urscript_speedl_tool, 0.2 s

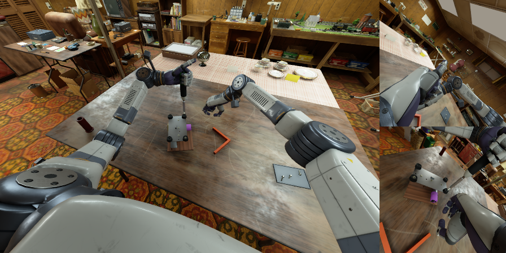R 118 496 500, 0 100 0, -95 0 30, 7, tips 17 32 106, 18 63 108, 7 44 74, -10 40 66, -21 39 59. L 22 293 511, 80 3 -61, -61 4 -79, 0, tips 65 -95 79, 22 -35 62, 5 -31 63, -11 -29 62, -28 -40 72. Base. Head 22 49. Camera 650, 0 76 65, 100 0 0

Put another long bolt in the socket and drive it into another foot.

speedl(in_tool([0.000, 0.000, 0.000, 0.00, 0.00, 0.00]), a=5) # right
rq_move(237) # right
set_thumb([0.000, 0.000, 0.000]) # right
set_index([0.000, 0.000, 0.000]) # right
set_middle([0.000, 0.000, 0.000]) # right
set_ring([0.000, 0.000, 0.000]) # right
set_little([0.000, 0.000, 0.000]) # right
speedl(in_tool([-0.016, 0.009, 0.001, 0.00, 0.00, 0.00]), a=5) # left
rq_move(255) # left
set_thumb([0.000, 0.000, 0.000]) # left
set_index([0.000, 0.000, 0.000]) # left
set_middle([0.000, 0.000, 0.000]) # left
set_ring([0.000, 0.000, 0.000]) # left
set_little([0.000, 0.000, 0.000]) # left
set_base([0.000, 0.000, 0.00])
set_head([0.00, 0.00])
